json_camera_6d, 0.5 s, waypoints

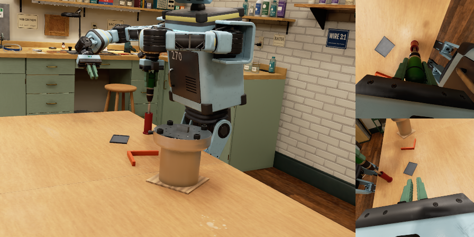R -407 -206 2013, 36 80 -48, -84 6 -54, 11. L -132 -165 2004, -7 97 23, 85 -6 52, 35. Base. Camera 572, 8 -97 -24
{"right": {"position": [-0.407, -0.206, 2.013], "rotation": [0.403, -0.592, -0.698, -0.843, 0.058, -0.535], "gripper": 0.011}, "left": {"position": [-0.132, -0.165, 2.004], "rotation": [-0.523, -0.234, 0.819, 0.849, -0.061, 0.525], "gripper": 0.035}, "base": [0.000, 0.000, 0.000]}

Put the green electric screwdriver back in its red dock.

{"right": {"position": [-0.406, -0.206, 2.013], "rotation": [0.398, -0.591, -0.702, -0.846, 0.060, -0.530], "gripper": 0.011}, "left": {"position": [-0.136, -0.116, 2.014], "rotation": [-0.523, -0.235, 0.819, 0.849, -0.061, 0.525], "gripper": 0.025}, "base": [0.000, 0.000, 0.000]}
